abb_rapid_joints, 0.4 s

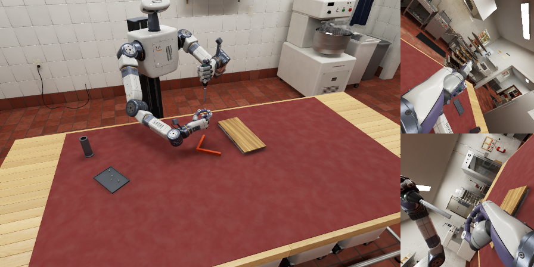R joints 39 22 -23 52 141 -75 -2, 622 -131 177, -40 86 32, 91 40 8, 0, tips 19 41 105, 19 54 107, 6 45 63, -10 43 56, -22 42 51. L joints 64 1 -39 75 90 -46 54, 595 -193 409, -42 -91 -2, -91 42 2, 0, tips 65 -95 79, 22 -46 78, 5 -44 78, -12 -44 78, -30 -52 80. Torso joints 629. Base. Camera 1376 -936 833, -57 57 -59, 71 70 0
T_ROB_R: MoveAbsJ [39.3,21.9,-23.4,51.9,140.9,-75.0,-1.8], vmax, fine, tool0;
T_ROB_R: g_MoveTo 0.0;
T_ROB_R: Set_thumb [18.8,40.9,105.4];
T_ROB_R: Set_index [19.0,53.8,107.2];
T_ROB_R: Set_middle [6.3,45.1,62.9];
T_ROB_R: Set_ring [-10.2,43.3,55.7];
T_ROB_R: Set_little [-21.8,42.2,50.6];
T_ROB_L: MoveAbsJ [64.3,1.1,-39.3,74.8,89.9,-45.6,53.9], vmax, fine, tool0;
T_ROB_L: g_MoveTo 0.0;
T_ROB_L: Set_thumb [65.1,-95.1,79.4];
T_ROB_L: Set_index [21.7,-46.2,78.0];
T_ROB_L: Set_middle [4.8,-44.2,78.0];
T_ROB_L: Set_ring [-11.7,-44.0,78.1];
T_ROB_L: Set_little [-30.0,-52.4,80.2];
Set_torso [629.0];
Set_base [0.0,0.0,0.0];

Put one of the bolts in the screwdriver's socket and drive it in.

T_ROB_R: MoveAbsJ [39.1,22.0,-23.3,52.3,140.9,-74.6,-1.7], vmax, fine, tool0;
T_ROB_R: Set_thumb [19.6,45.0,102.6];
T_ROB_R: Set_index [19.9,50.7,105.2];
T_ROB_R: Set_middle [6.3,44.4,63.1];
T_ROB_R: Set_ring [-10.3,43.0,55.8];
T_ROB_R: Set_little [-21.3,41.9,50.8];
T_ROB_L: MoveAbsJ [61.3,0.1,-37.9,71.7,95.1,-49.2,44.3], vmax, fine, tool0;
T_ROB_L: Set_thumb [64.0,-95.7,79.8];
T_ROB_L: Set_index [22.6,-47.0,74.3];
T_ROB_L: Set_middle [4.9,-45.2,74.5];
T_ROB_L: Set_ring [-11.8,-44.6,76.1];
T_ROB_L: Set_little [-29.9,-52.5,80.0];
